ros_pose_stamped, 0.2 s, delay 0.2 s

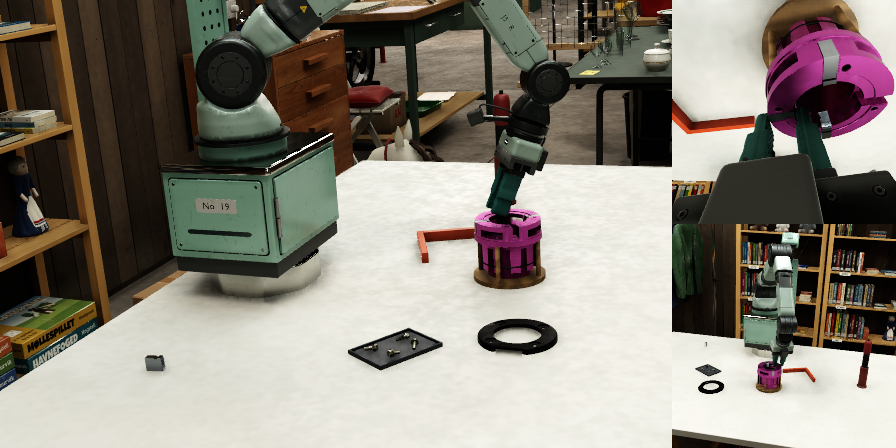R 396 125 115, -33 -18 -93, 48 -88 -1, 25. Camera 847 -1475 603, -41 86 -29, 91 40 -8
pose: {position: {x: 0.3957, y: 0.1253, z: 0.1152}, orientation: {x: 0.951, y: 0.244, z: -0.188, w: 0.045}}
gripper: {position: 0.0252}

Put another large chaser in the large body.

pose: {position: {x: 0.3958, y: 0.1233, z: 0.1122}, orientation: {x: 0.951, y: 0.244, z: -0.188, w: 0.045}}
gripper: {position: 0.0402}
